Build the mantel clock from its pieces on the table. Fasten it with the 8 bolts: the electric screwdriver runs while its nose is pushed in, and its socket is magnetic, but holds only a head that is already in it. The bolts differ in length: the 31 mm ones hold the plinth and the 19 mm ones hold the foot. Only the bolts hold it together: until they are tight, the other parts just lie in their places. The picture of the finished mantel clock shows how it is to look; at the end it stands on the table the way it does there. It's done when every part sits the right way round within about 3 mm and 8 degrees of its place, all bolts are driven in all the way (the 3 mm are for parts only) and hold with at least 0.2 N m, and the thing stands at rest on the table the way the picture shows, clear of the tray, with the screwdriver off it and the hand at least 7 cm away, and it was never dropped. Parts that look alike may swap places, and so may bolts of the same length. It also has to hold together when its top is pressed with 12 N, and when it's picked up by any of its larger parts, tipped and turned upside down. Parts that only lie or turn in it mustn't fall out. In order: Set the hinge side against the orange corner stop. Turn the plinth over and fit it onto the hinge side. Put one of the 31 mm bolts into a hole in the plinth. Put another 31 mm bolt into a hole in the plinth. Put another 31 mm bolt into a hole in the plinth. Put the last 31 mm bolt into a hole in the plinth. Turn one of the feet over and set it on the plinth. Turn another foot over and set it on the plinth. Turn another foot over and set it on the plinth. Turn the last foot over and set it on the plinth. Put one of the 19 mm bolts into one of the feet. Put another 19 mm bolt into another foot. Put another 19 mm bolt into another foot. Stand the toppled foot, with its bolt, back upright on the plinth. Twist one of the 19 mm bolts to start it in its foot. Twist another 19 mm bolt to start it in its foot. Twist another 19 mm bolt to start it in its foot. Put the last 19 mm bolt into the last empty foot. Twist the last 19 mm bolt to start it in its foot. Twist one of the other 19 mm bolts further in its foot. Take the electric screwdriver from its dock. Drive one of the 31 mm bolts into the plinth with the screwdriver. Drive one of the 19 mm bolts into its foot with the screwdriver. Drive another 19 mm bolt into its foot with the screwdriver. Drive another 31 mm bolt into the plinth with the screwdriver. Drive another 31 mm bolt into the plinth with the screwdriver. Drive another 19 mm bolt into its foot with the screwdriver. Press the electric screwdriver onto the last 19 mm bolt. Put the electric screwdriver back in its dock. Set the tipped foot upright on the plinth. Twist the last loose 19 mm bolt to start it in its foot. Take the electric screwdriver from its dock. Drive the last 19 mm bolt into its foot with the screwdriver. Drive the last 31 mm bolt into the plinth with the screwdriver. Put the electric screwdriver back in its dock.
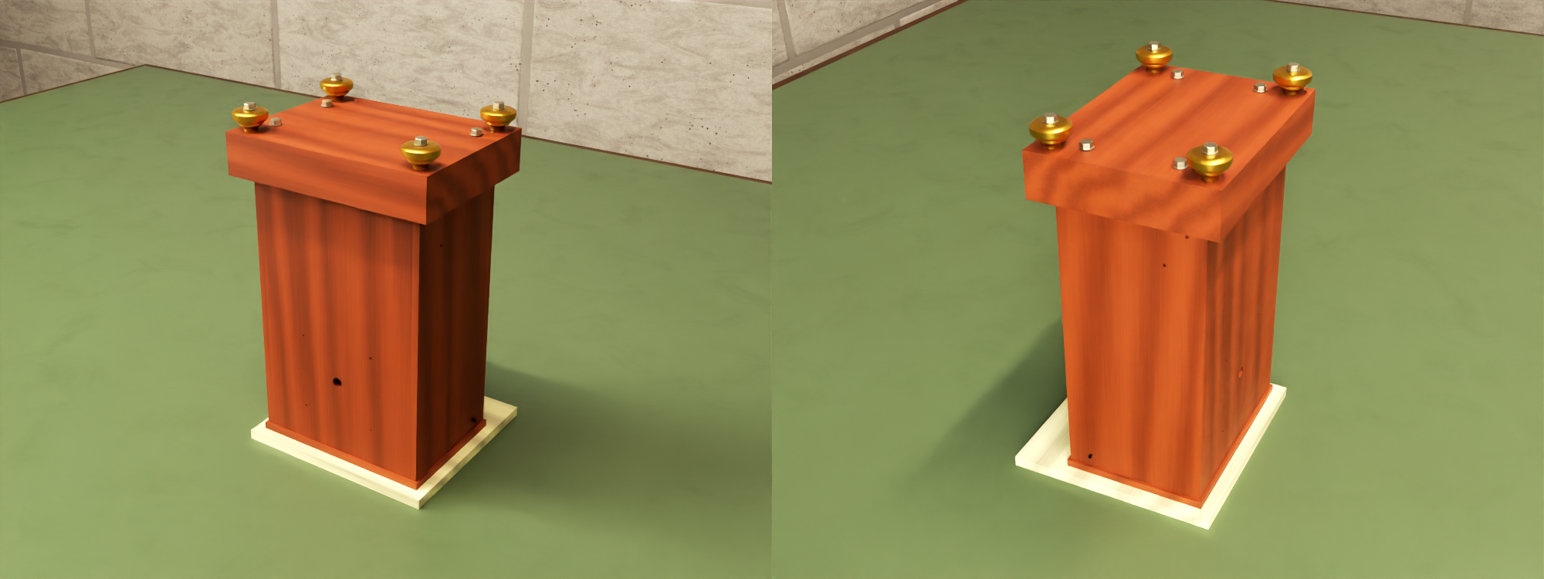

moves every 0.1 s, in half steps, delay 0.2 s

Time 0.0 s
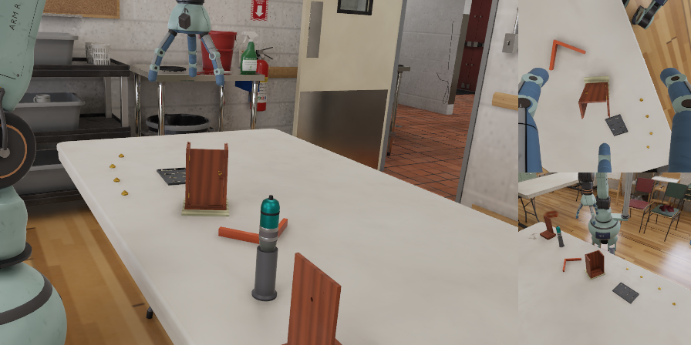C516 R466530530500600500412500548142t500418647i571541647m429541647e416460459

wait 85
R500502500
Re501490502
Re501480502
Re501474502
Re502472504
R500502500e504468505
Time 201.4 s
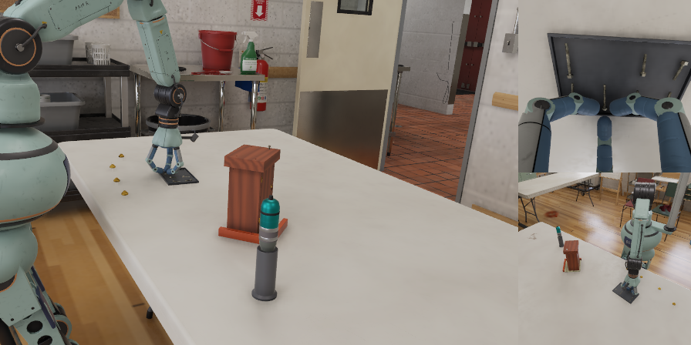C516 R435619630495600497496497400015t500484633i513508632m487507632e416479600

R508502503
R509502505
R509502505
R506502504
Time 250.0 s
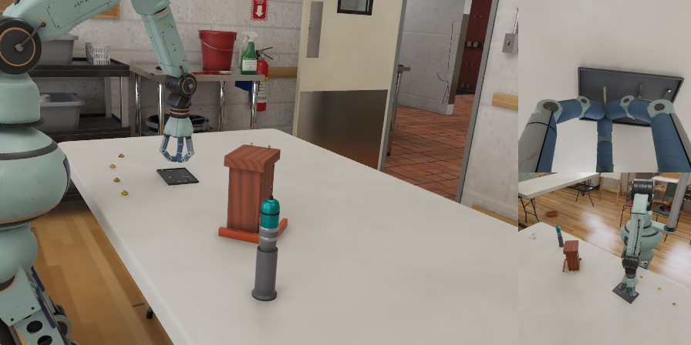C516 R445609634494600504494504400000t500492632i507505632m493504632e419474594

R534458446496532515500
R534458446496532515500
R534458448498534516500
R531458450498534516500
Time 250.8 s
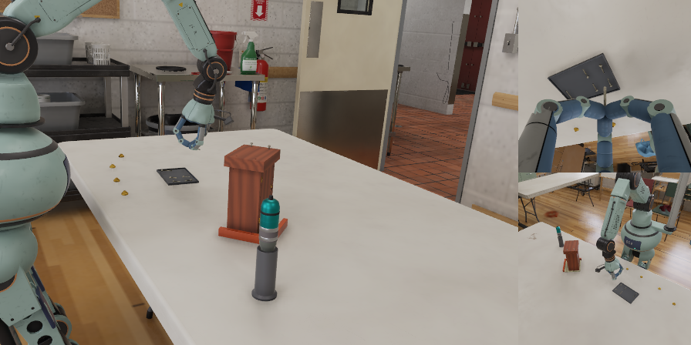C516 R458590611474596510446494416000t500492632i507505632m493504632e428463574

R529460446504532515500
R529460446504534515500
R529462446505534517500t500503498
R529462446507532517500
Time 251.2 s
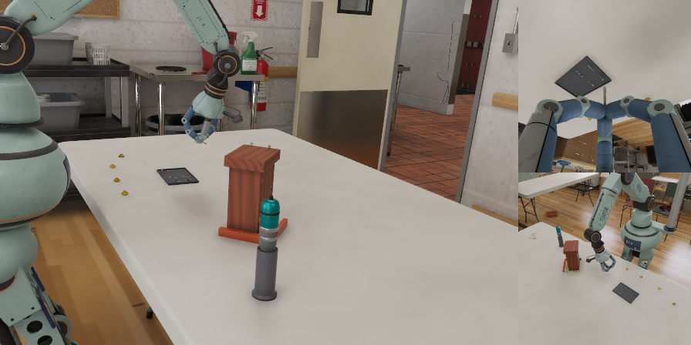C516 R464581600466592521427489433000t500493632i507505632m493504632e431460563

R529464446507532517500
R530464448509532516500
R527462447511530515500
R526460445511530515500
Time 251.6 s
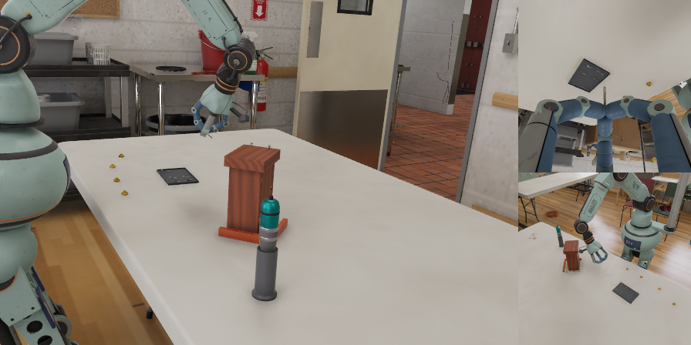C516 R470573589462586536414483452000t500493632i507505632m493504632e433458552

R528458444513532516500
R530458443515532515500
R529462442515530515500
R529462442515530515500
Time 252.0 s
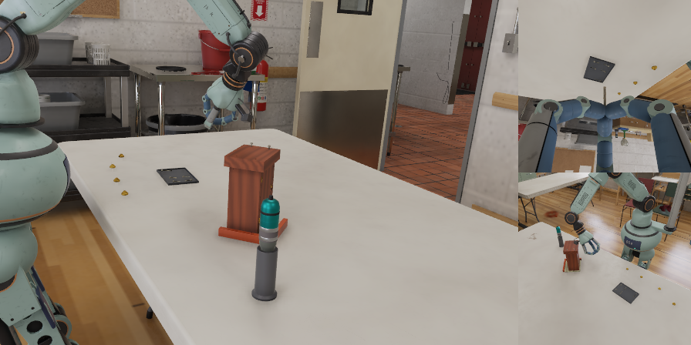C516 R476563577464577553407476471000t500492632i507505632m493504632e434457540

R531460441517528514500
R532460438521528513500
R532468438521528513500
R534476437521526513500m506497496
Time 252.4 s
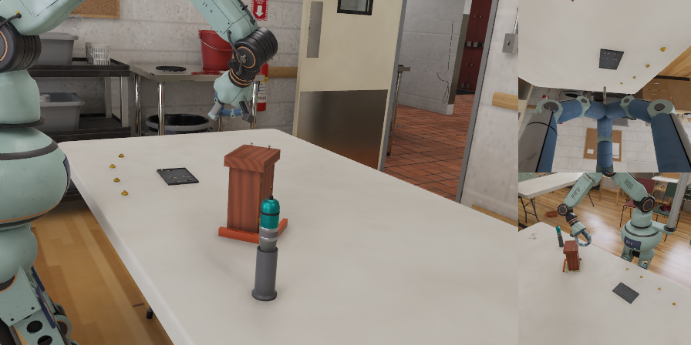C516 R483554564470565570406469489000t500492632i507505632m493504632e435458528

R532488438523524514500
R533498436526524515500
R536510432528524514500
R538520431528522514500i493496494
